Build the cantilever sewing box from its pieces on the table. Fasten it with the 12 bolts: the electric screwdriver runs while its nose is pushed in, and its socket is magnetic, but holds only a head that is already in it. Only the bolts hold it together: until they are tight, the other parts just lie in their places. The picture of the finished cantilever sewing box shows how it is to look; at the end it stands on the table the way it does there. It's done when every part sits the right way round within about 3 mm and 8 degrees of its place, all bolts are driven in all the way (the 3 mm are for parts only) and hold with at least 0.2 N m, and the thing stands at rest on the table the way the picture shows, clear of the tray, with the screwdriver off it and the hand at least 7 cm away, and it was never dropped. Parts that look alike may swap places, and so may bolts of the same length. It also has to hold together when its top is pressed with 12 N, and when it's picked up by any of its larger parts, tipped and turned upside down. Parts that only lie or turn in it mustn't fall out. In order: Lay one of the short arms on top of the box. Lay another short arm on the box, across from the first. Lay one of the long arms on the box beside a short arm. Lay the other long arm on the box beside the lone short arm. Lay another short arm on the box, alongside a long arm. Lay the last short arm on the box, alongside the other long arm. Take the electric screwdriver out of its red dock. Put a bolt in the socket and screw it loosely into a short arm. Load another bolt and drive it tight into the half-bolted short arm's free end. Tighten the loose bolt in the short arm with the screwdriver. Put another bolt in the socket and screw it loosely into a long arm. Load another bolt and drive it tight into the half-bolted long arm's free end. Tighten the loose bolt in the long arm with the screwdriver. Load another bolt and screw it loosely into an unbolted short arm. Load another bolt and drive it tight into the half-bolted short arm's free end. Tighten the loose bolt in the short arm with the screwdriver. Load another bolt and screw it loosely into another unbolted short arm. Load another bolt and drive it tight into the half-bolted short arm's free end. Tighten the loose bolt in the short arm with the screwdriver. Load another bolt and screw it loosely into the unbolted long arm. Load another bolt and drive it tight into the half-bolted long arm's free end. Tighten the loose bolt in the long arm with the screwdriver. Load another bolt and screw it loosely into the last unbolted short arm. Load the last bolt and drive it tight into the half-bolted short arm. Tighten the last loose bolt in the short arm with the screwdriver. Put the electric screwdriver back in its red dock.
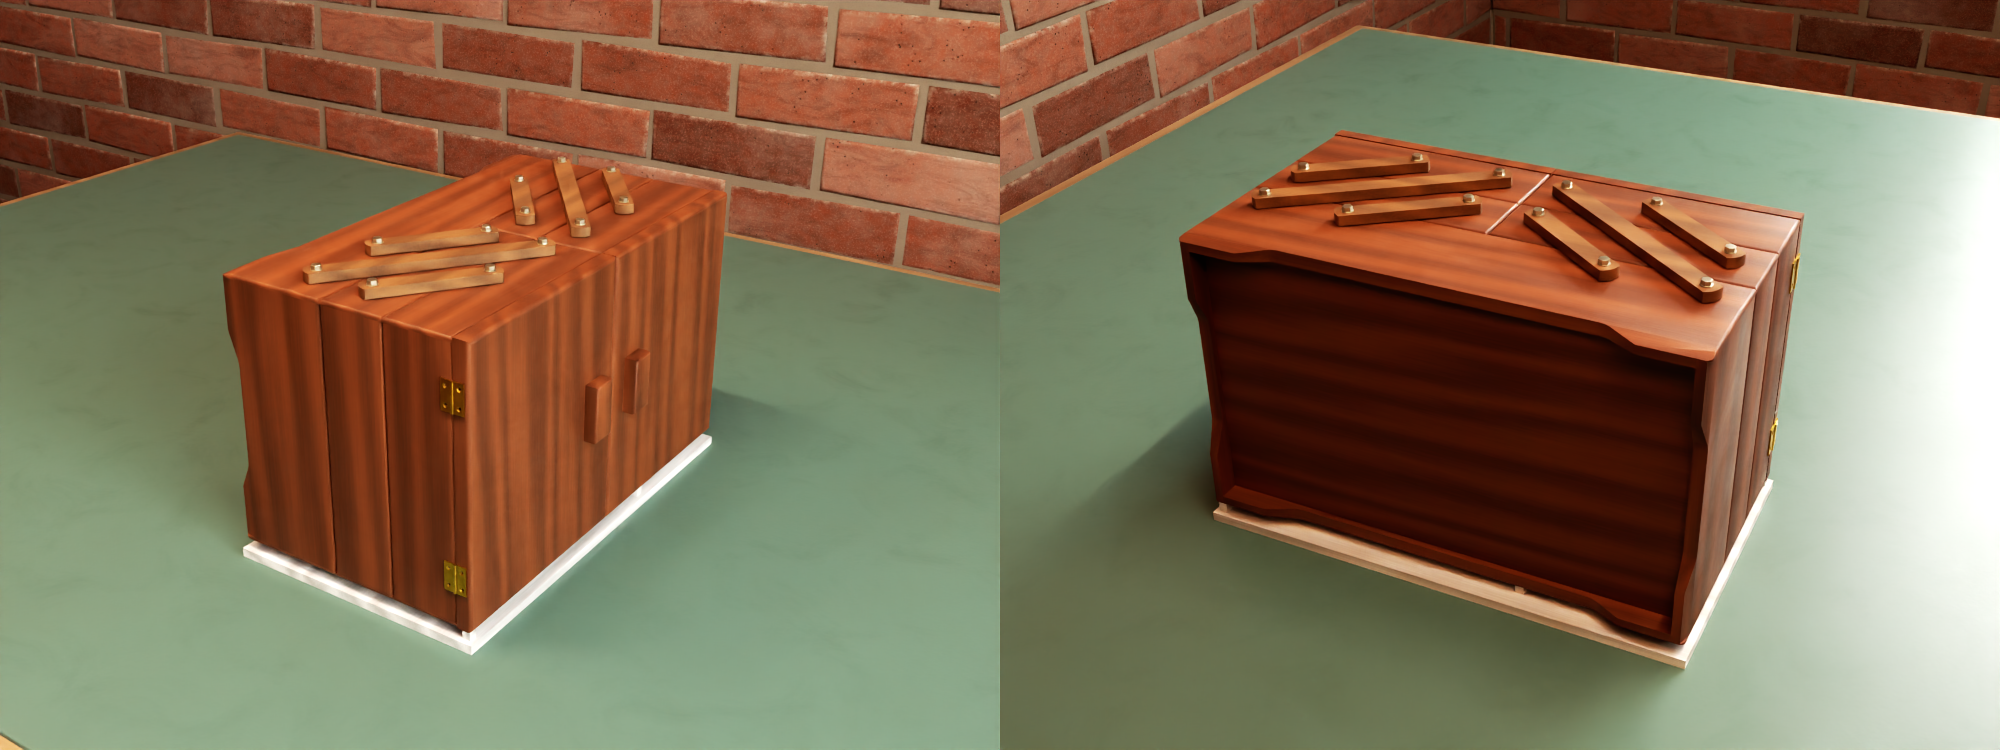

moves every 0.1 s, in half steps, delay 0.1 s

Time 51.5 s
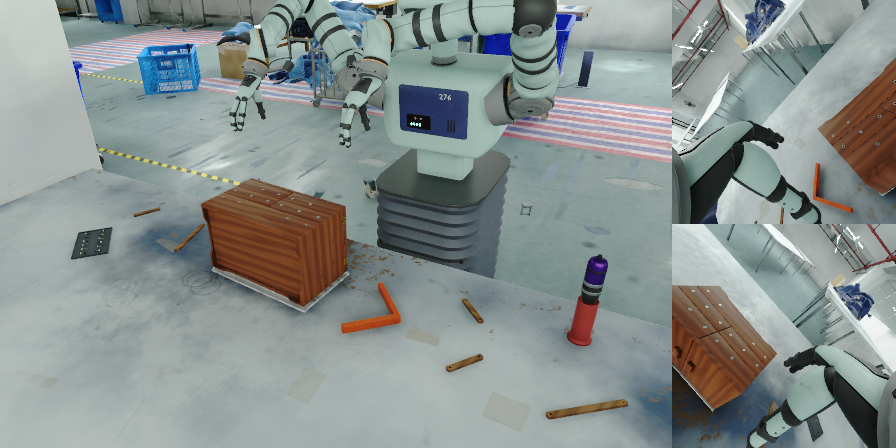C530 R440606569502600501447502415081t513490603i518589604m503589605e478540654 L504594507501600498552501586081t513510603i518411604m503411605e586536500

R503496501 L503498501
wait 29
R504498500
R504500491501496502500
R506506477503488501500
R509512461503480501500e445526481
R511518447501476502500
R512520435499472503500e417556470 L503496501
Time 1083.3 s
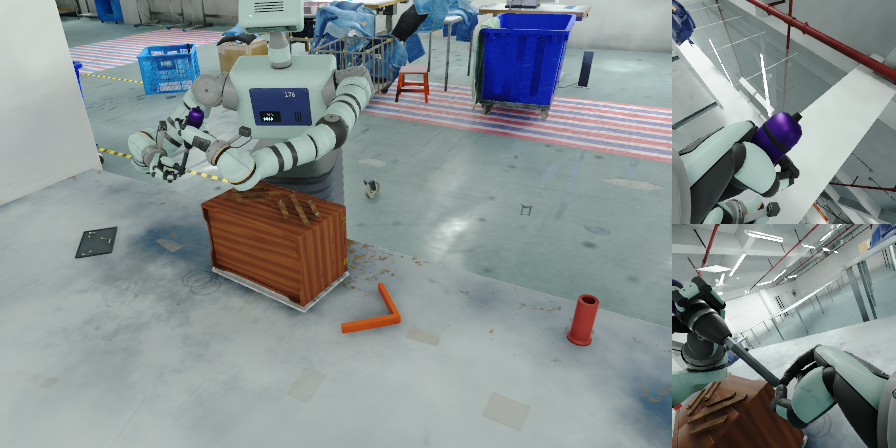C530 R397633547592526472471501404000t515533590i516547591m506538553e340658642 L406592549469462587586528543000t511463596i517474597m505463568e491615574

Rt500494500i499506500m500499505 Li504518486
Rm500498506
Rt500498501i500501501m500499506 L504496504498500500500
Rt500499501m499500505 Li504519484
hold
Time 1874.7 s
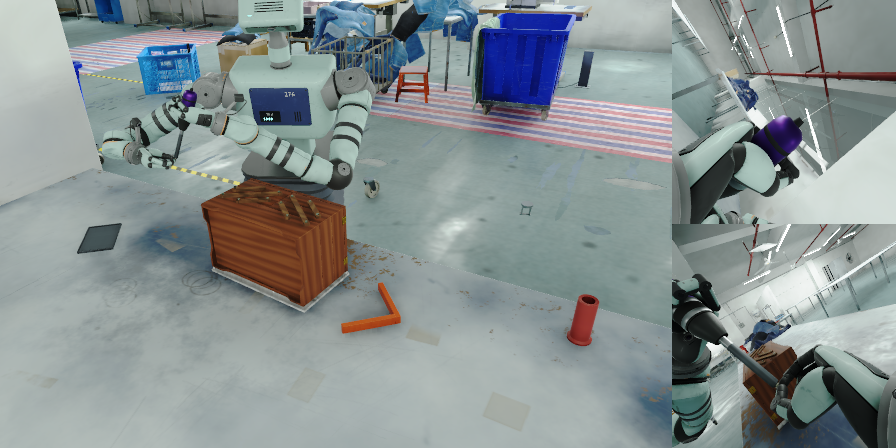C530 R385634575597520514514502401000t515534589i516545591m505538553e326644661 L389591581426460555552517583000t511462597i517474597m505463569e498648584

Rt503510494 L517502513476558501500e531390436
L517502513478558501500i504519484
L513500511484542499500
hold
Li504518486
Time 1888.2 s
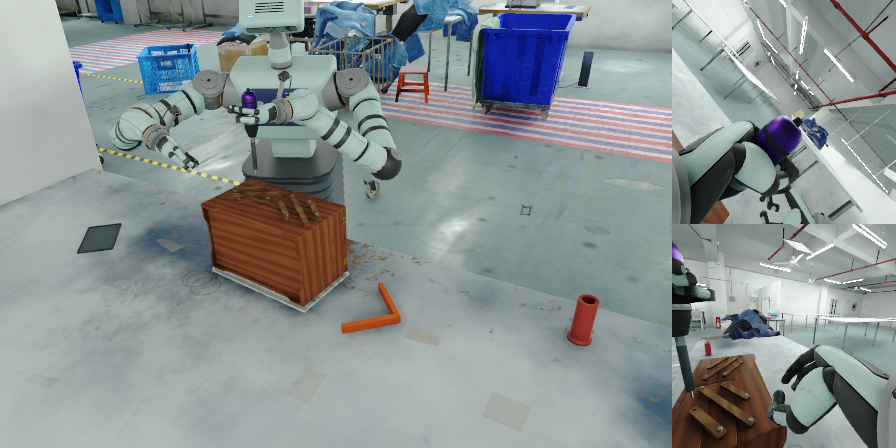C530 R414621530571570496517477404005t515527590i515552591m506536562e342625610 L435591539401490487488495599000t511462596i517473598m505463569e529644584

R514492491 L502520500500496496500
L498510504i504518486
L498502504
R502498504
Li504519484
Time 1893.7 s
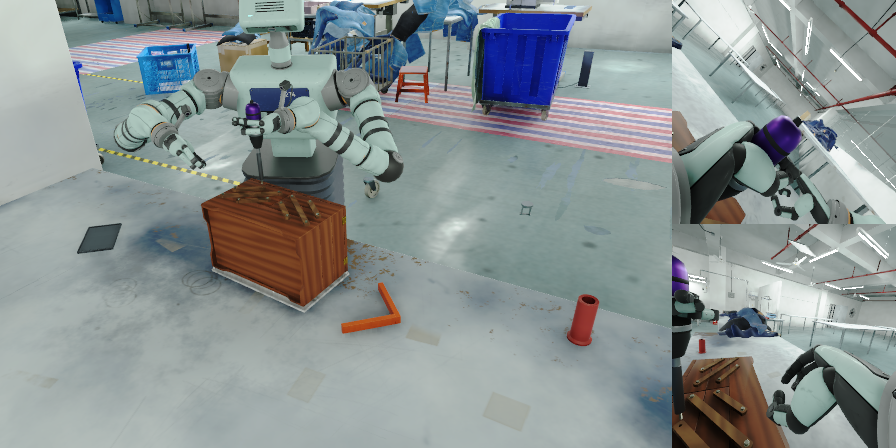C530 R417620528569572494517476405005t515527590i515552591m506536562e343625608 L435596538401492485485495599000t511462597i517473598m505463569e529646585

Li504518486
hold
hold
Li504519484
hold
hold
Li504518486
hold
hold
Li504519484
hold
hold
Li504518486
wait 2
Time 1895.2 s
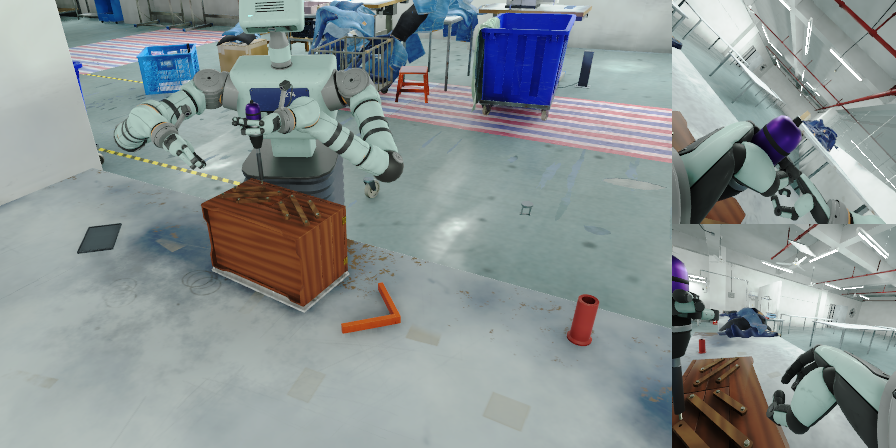C530 R417620528569572494517476405005t515527590i515552591m506536562e343625608 L435596538401492485485495599000t511462597i517473598m505463569e529646585

Li504519484
hold
hold
Li504518486
hold
hold
Li504519484
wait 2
L500500504i504518486
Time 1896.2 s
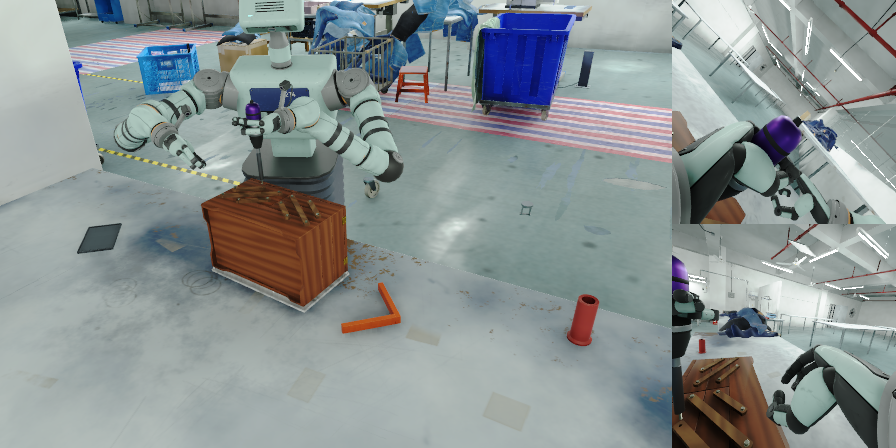C530 R417620528569572494517476405005t515527590i515552591m506536562e343625608 L435596538401492485485495599000t511462597i517474597m505463569e529646585

L500504506
L500504508
L502502506i504519484
L502502502
hold
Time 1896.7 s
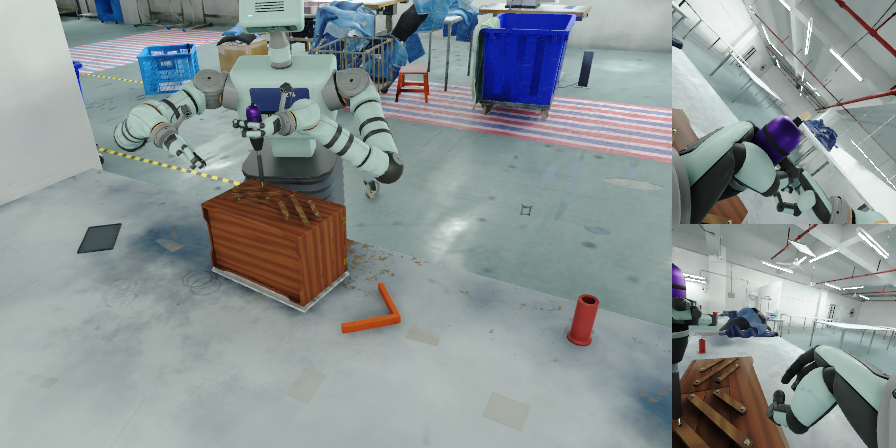C530 R417620528569572494517476405005t515527590i515552591m506536562e343625608 L435598539401492485485495599000t511462597i517473597m505463569e530648586

L500500502i504518486
L500500504
L500500504
Li504519484
hold
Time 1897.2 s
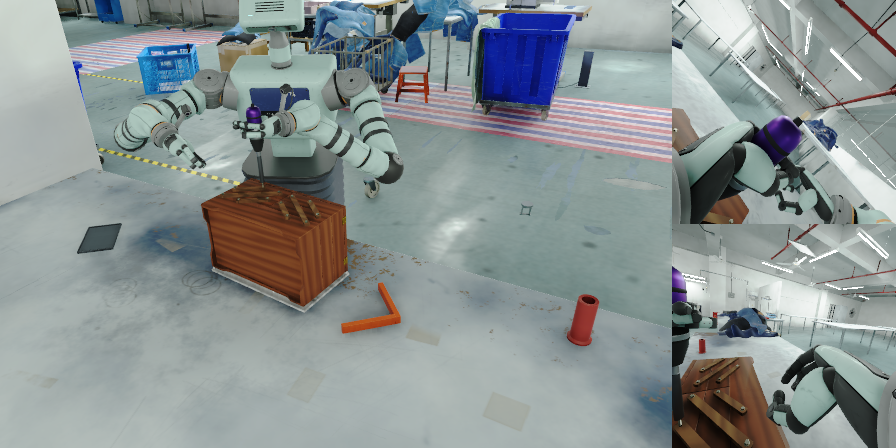C530 R417620528569572494517476405005t515527590i515552591m506536562e343625608 L435598539401493485485495599000t511462597i517473598m505463569e530648587

hold
Li504518486
hold
hold
Li504519484
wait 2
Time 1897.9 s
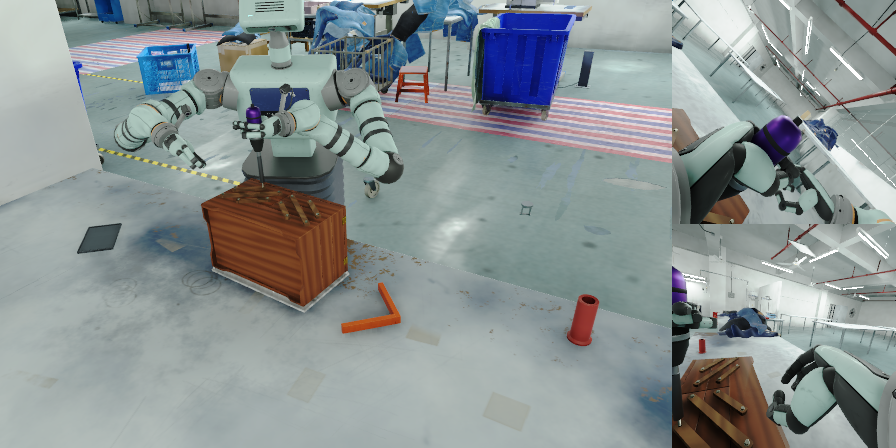C530 R417620528569572494517476405005t515527590i515552591m506536562e343625608 L435598539401493485485495599000t511462597i517473597m505463569e530648586

Li504518486
hold
hold
L502494502i504519484
L502490502
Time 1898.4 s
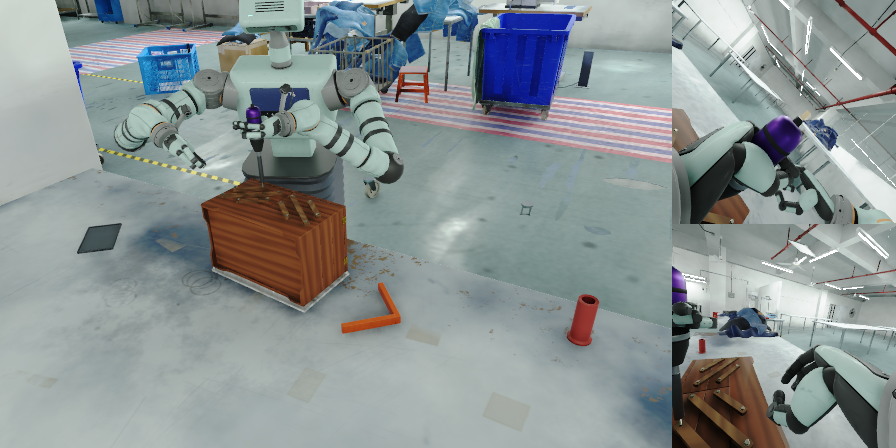C530 R417620528569572494517476405005t515527590i515552591m506536562e343625608 L435598539401493485485495599000t511462597i517473598m505463569e530648586

hold
Li504518486
hold
hold
Li504519484
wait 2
Li504518486
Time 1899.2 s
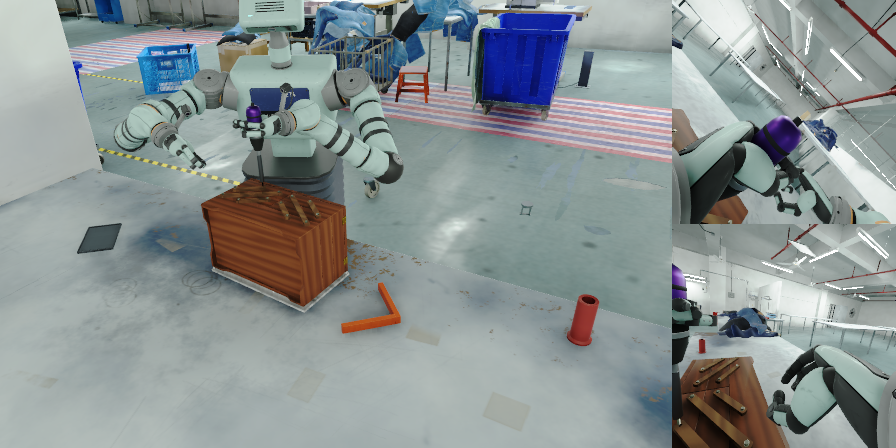C530 R417620528569572494517476405005t515527590i515552591m506536562e343625608 L435597539401492485485495599000t511462597i517474597m505463569e529648586

hold
hold
Li504519484
hold
hold
Li504518486
hold
hold
Li504519484
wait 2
L500496504i504518486
L498498504
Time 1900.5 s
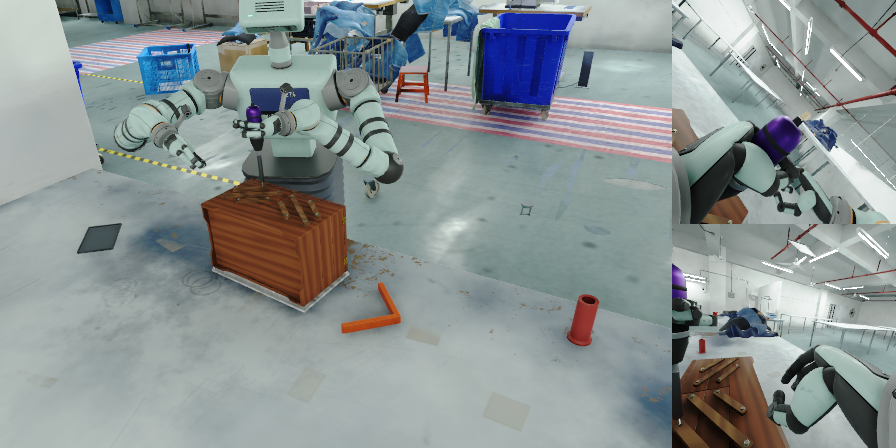C530 R417620528569572494517476405005t515527590i515552591m506536562e343625608 L435597539401492485485495599000t511462597i517474597m505463569e529648586

hold
L500500504i504519484
hold
L500498502
Li504518486
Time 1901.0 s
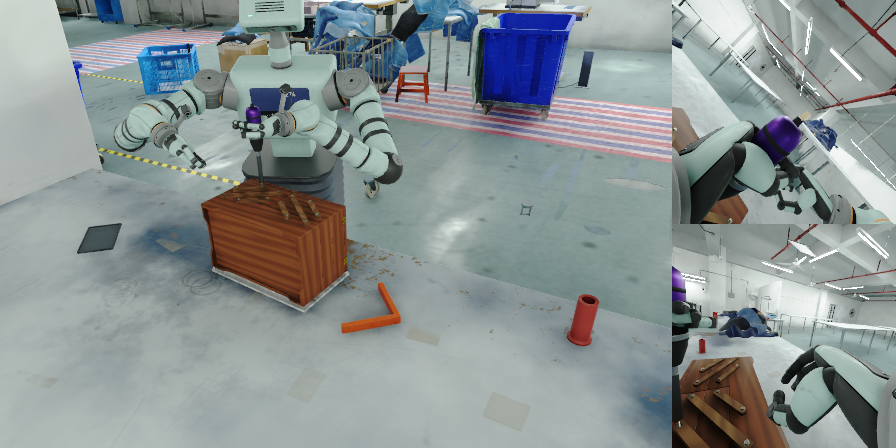C530 R417620528569572494517476405005t515527590i515552591m506536562e343625608 L435598539401492485485495599000t511462597i517474597m505463569e529648587

L502498502
hold
Li504519484
hold
hold
Li504518486
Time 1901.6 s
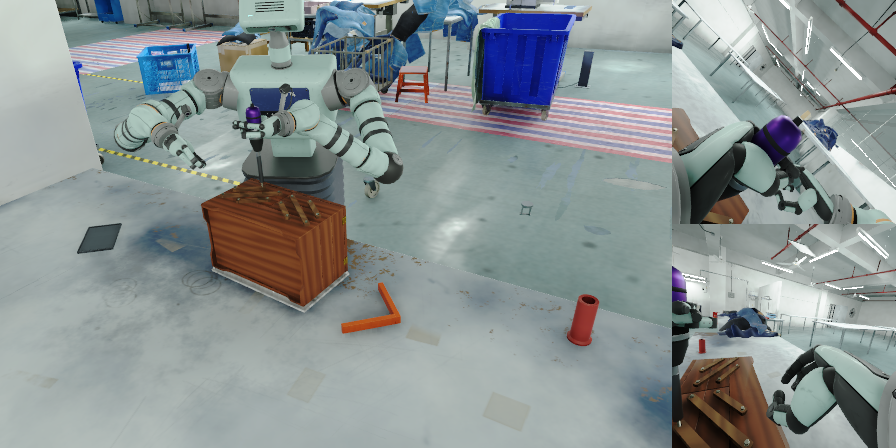C530 R417620528569572494517476405005t515527590i515552591m506536562e343625608 L435598539401493485485495599000t511462597i517474597m505463569e529648587

hold
hold
Li504519484
hold
L500496502
L500492504i504518486
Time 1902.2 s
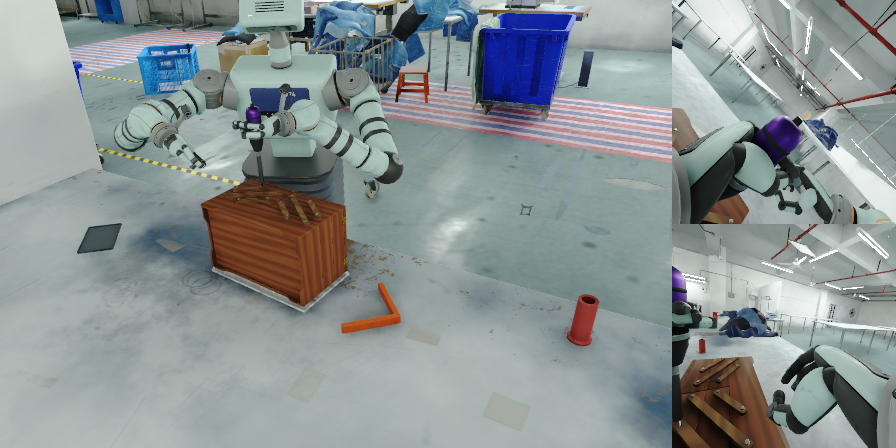C530 R417620528569572494517476405005t515527590i515552591m506536562e343625608 L435598539401493485485495599000t511462597i517474597m505463569e529648586

hold
hold
Li504519484
hold
hold
Li504518486
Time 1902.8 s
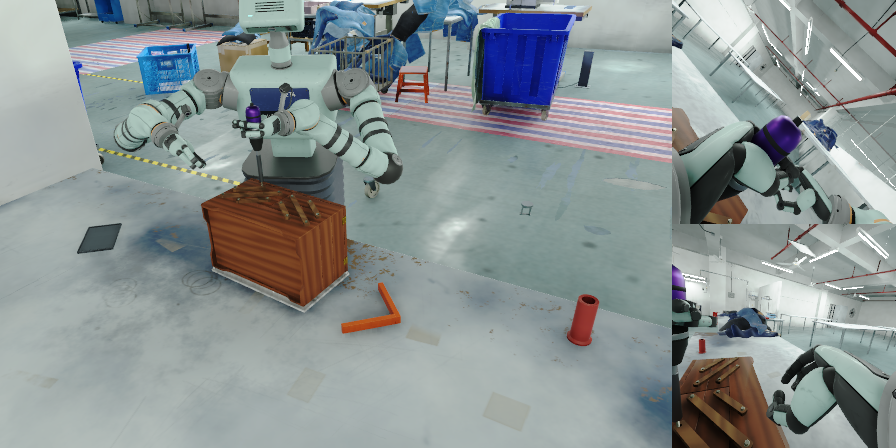C530 R417620528569572494517476405005t515527590i515552591m506536562e343625608 L435598539401492485485495599000t511462597i517474597m505463569e529648586

hold
hold
Li504519484
hold
hold
Li504518486
hold
hold
Li504519484
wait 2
Li504518486
hold
L502496500
L502498500i504519484
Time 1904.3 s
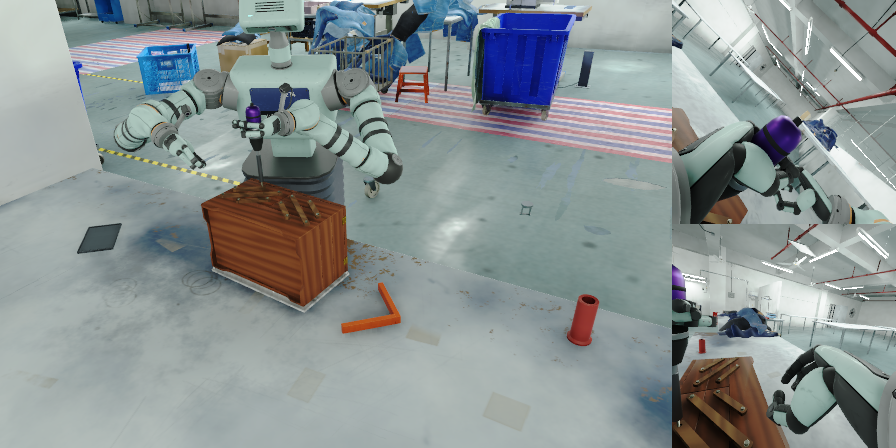C530 R417620528569572494517476405005t515527590i515552591m506536562e343625608 L435598539401492485485495599000t511462596i517473598m505463569e529648586

hold
L500500504
L500500504i504518486
hold
hold
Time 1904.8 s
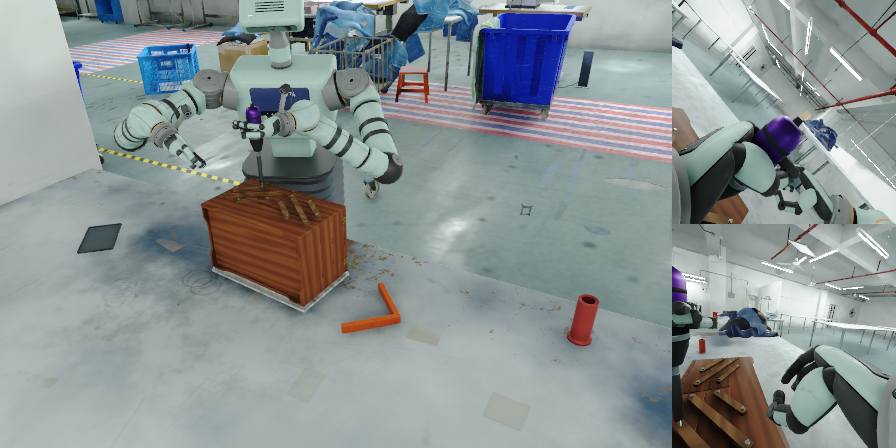C530 R417620528569572494517476405005t515527590i515552591m506536562e343625608 L435598539401492485485495599000t511462597i517473598m505463569e529648587

Li504519484
hold
hold
Li504518486
hold
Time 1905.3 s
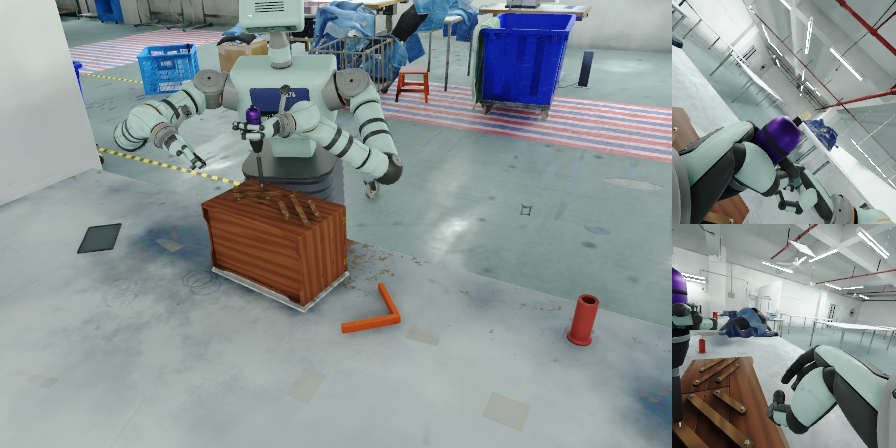C530 R417620528569572494517476405005t515527590i515552591m506536562e343625608 L435598539401492485485495599000t511462597i517473597m505463569e529649587

hold
Li504519484
hold
hold
Li504518486
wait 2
Li504519484
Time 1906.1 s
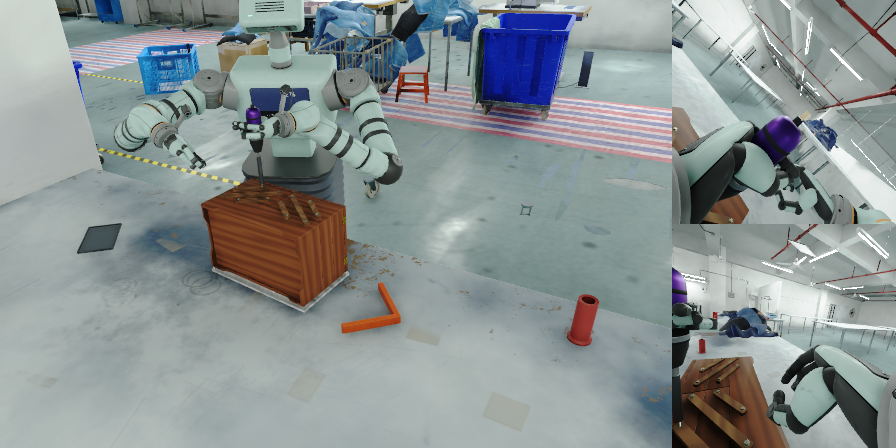C530 R417620528569572494517476405005t515527590i515552591m506536562e343625608 L435598539401492485485495599000t511462596i517473598m505463569e529649587

hold
hold
Li504518486
hold
hold
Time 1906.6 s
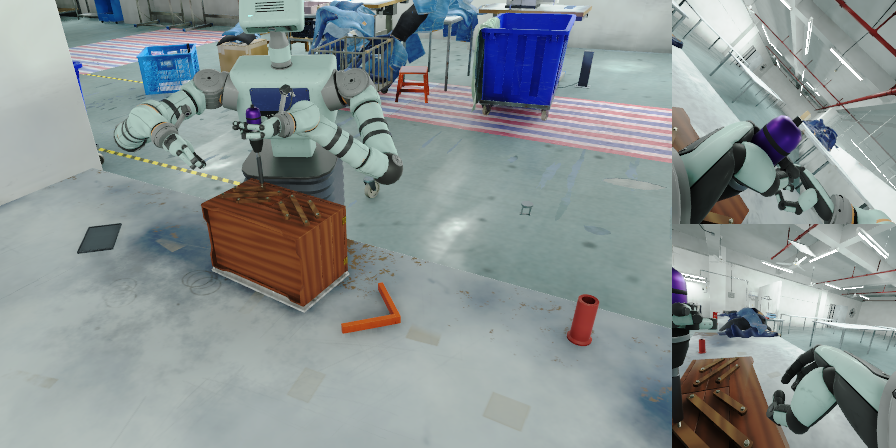C530 R417620528569572494517476405005t515527590i515552591m506536562e343625608 L435598539401492485485495599000t511462597i517473597m505463569e529649587

Li504519484
hold
hold
Li504518486
hold
hold
Li504519484
hold
hold
Li504518486
hold
hold
Li504519484
hold
hold
Li504518486
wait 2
Li504519484
hold
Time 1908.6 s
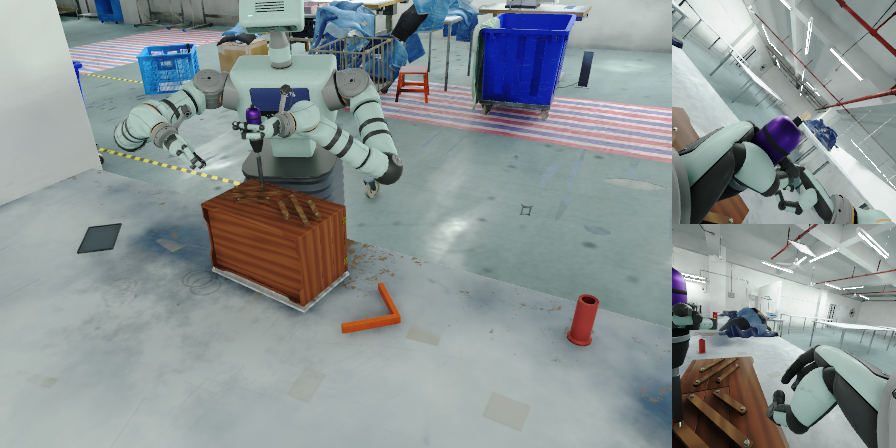C530 R417620528569572494517476405005t515527590i515552591m506536562e343625608 L435598539401492485485495599000t511462597i517473598m505463569e529649587

hold
Li504518486
hold
hold
Li504519484
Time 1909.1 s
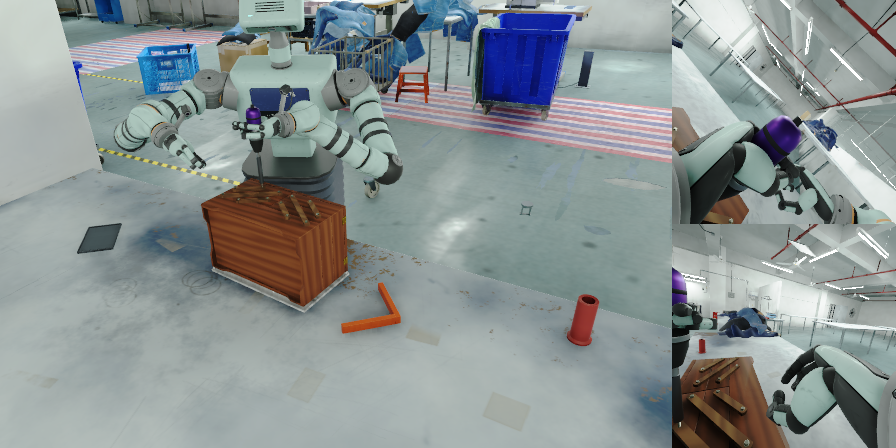C530 R417620528569572494517476405005t515527590i515552591m506536562e343625608 L435598539401492485485495599000t511462596i517473598m505463569e529649587

hold
hold
L500498502i504518486
L500502502
L500502504
L500500504i504519484
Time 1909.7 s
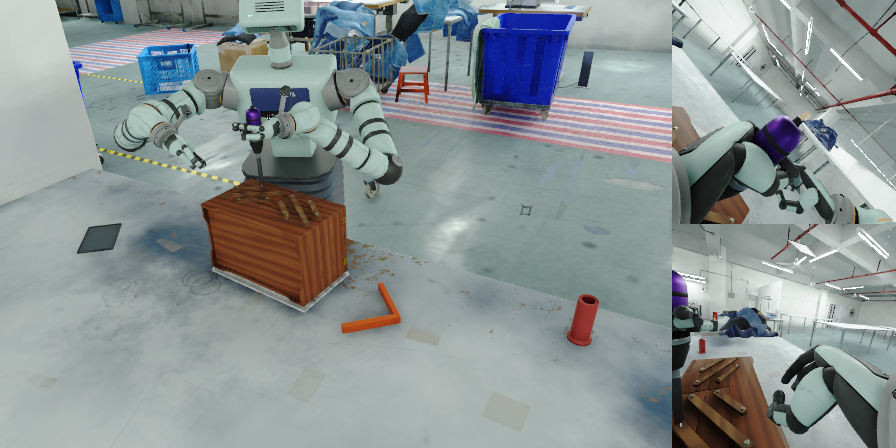C530 R417620528569572494517476405005t515527590i515552591m506536562e343625608 L435599539401492485485495599000t511462596i517473598m505463569e529649587

L500502502
L502504502
L504502502i504518486
L508500500
L510500497
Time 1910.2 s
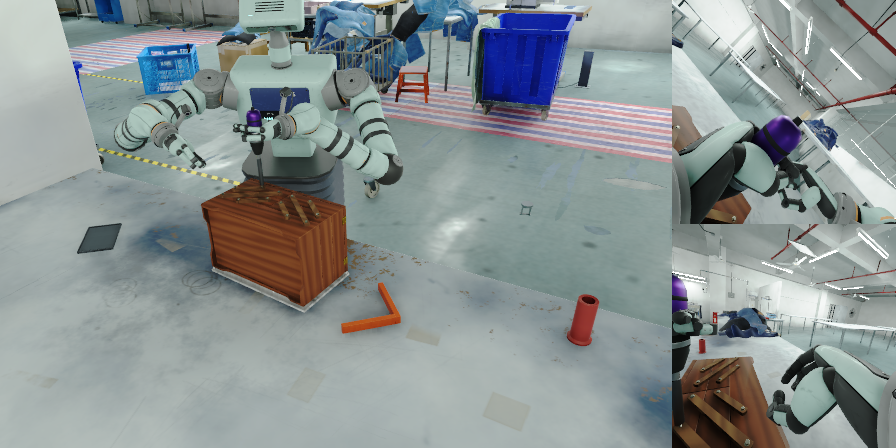C530 R417620528569572494517476405005t515527590i515552591m506536562e343625608 L435600539401492485485495599000t511462597i517473598m505463569e530649588

L510500497i504519484
hold
hold
L498498502i504518486e498500496
L492500504
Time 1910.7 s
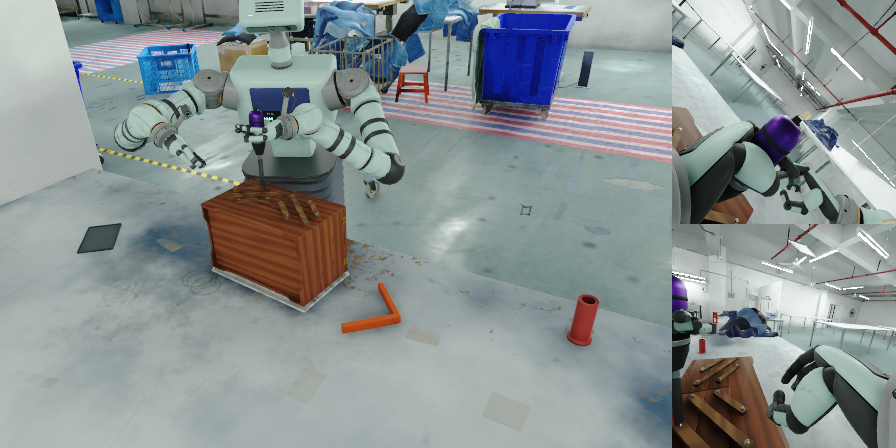C530 R417620528569572494517476405005t515527590i515552591m506536562e343625608 L436600539401492485485495599000t511462597i517474597m505463569e531649588

hold
L498498502i504519484
hold
hold
Li504518486
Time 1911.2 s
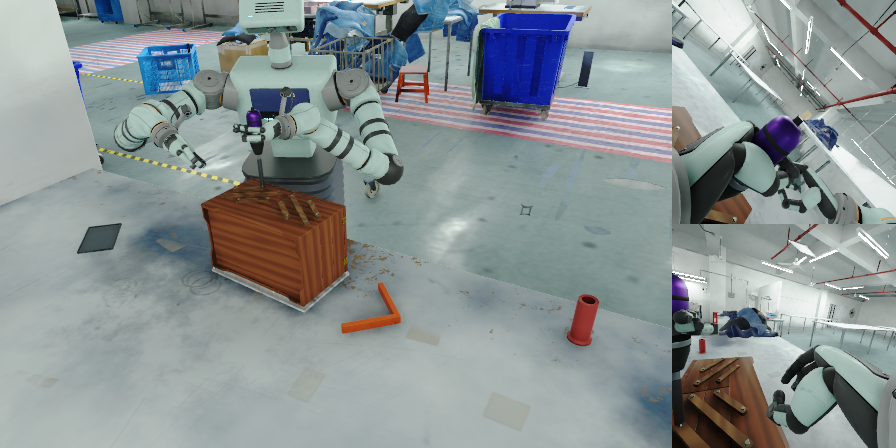C530 R417620528569572494517476405005t515527590i515552591m506536562e343625608 L435600539401493485485495599000t511462597i517474597m505463569e530649587

hold
hold
Li504519484
hold
hold
Li504518486
hold
hold
Li504519484
hold
hold
Li504518486
hold
hold
Li504519484
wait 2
L500500500i504518486
L496500498
L494500496
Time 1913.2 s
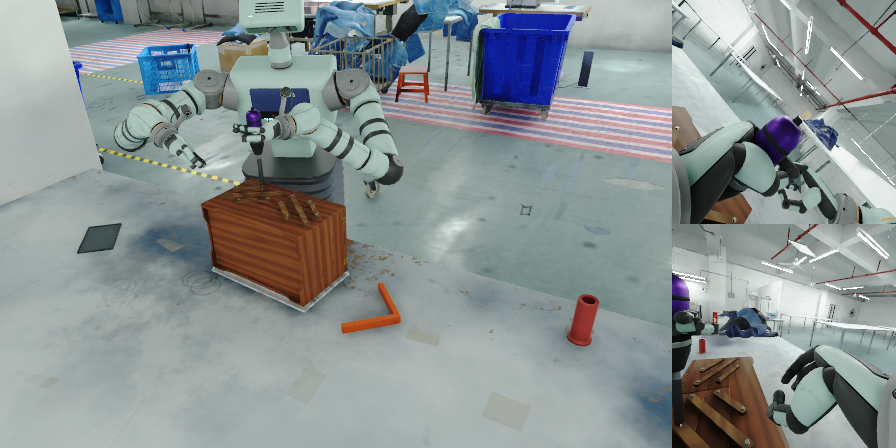C530 R417620528569572494517476405005t515527590i515552591m506536562e343625608 L435600538401493485485495599000t511462597i517473598m505463569e529649587

L494500496i504519484
hold
hold
L502498502i504518486
L508500506
L508500506
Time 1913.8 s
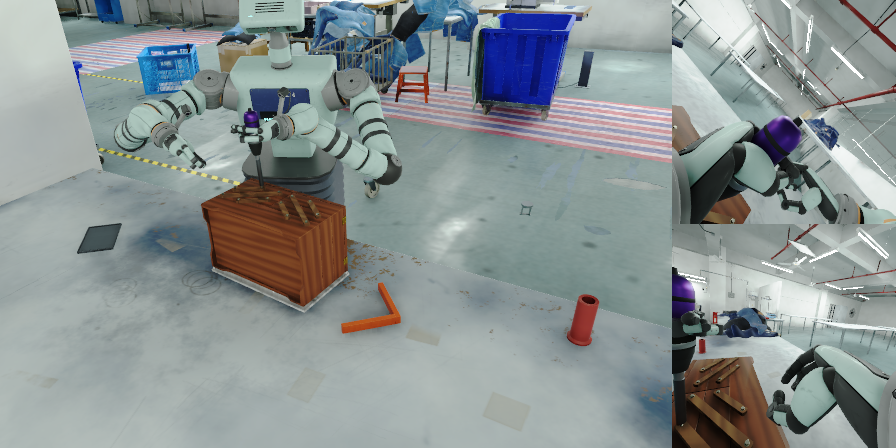C530 R417620528569572494517476405005t515527590i515552591m506536562e343625608 L434600538401493485485494599000t511462597i517473598m505463569e529649587

Li504519484
hold
hold
Li504518486
hold
hold
Li504519484
hold
hold
Li504518486
hold
hold
Li504519484
hold
hold
Li504518486
hold
hold
Li504519484
hold
hold
Li504518486
hold
hold
Li504519484
hold
hold
Li504518486
hold
hold
Li504519484
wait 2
Li504518486
hold
